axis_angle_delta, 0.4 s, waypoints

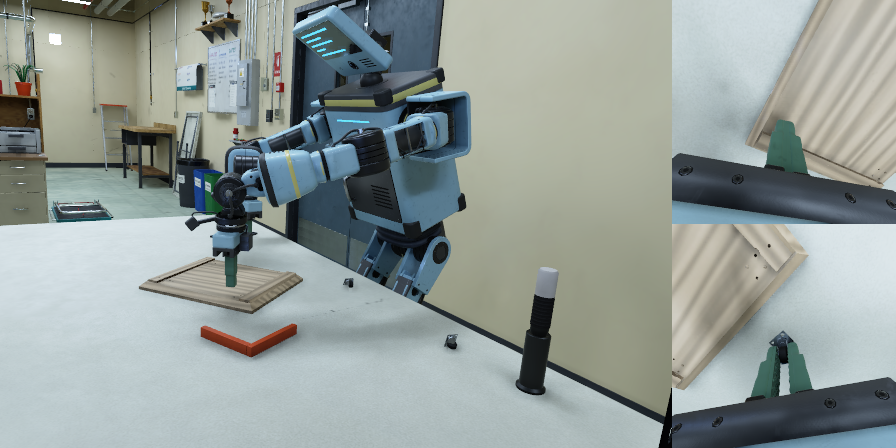R 478 -34 71, -1 0 -100, 7 -100 0, 11. L 629 247 55, -3 -3 -100, -63 -78 4, 0. Base. Camera 1025 1247 419, -55 -81 -20, -84 55 6

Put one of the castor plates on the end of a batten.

right position: 4.0 1.4 0.7; rotation: 0.00 -0.01 -1.00 37.5; gripper: 0.0
left position: 0.0 0.0 0.0
base: 0.0 0.0 0.0
